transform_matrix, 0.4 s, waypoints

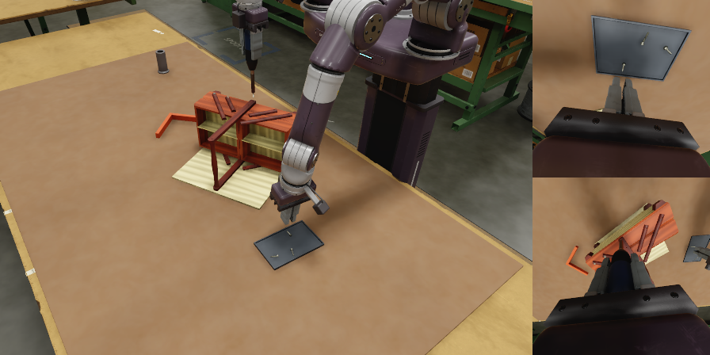R 326 -178 329, -1 0 -100, -3 100 1, 34. L 464 169 60, -3 -17 -98, 99 -15 -1, 8. Base. Camera 944 729 802, -45 -62 -64, -80 59 0
right matrix: -1.000 -0.026 -0.012 0.326 -0.027 1.000 0.005 -0.178 0.012 0.005 -1.000 0.329; gripper: 0.034
left matrix: 0.143 0.989 -0.032 0.464 0.974 -0.147 -0.171 0.169 -0.174 -0.007 -0.985 0.060; gripper: 0.008
base: 0.000 0.000 0.000

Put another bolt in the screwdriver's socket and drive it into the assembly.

right matrix: -0.999 -0.035 -0.006 0.325 -0.035 0.999 -0.001 -0.178 0.006 0.000 -1.000 0.325; gripper: 0.000
left matrix: 0.144 0.989 -0.032 0.464 0.974 -0.147 -0.170 0.169 -0.173 -0.007 -0.985 0.060; gripper: 0.009
